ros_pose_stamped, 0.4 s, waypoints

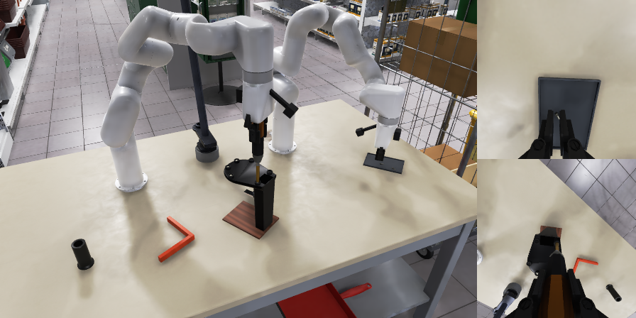R 495 19 374, 1 0 -100, 62 -78 0, 30. L 338 625 52, 0 0 -100, -70 71 0, 9. Camera 1282 -328 856, -78 29 -55, 36 93 -3
right_pose: {position: {x: 0.4950, y: 0.0191, z: 0.3739}, orientation: {x: -0.944, y: -0.330, z: -0.004, w: 0.000}}
right_gripper: {position: 0.0301}
left_pose: {position: {x: 0.3382, y: 0.6253, z: 0.0519}, orientation: {x: -0.378, y: 0.926, z: -0.001, w: 0.001}}
left_gripper: {position: 0.0086}

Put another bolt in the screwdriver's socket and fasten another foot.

right_pose: {position: {x: 0.4957, y: 0.0193, z: 0.3736}, orientation: {x: -0.944, y: -0.330, z: -0.001, w: 0.002}}
right_gripper: {position: 0.0204}
left_pose: {position: {x: 0.3380, y: 0.6252, z: 0.0519}, orientation: {x: -0.379, y: 0.926, z: 0.000, w: 0.001}}
left_gripper: {position: 0.0093}
